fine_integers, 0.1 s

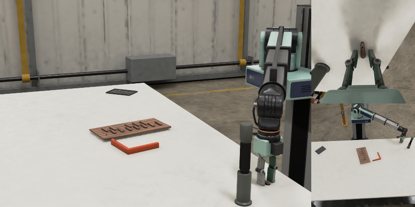R 533 683 16, 0 0 -100, -97 -23 0, 29. Base. Camera 1272 1816 601, -31 -91 -26, -95 33 -1
53281,68275,1561,-24649,19471,-3,2871,0,0,0

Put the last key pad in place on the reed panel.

53285,68254,1569,-24644,19477,-9,374,0,-17,0
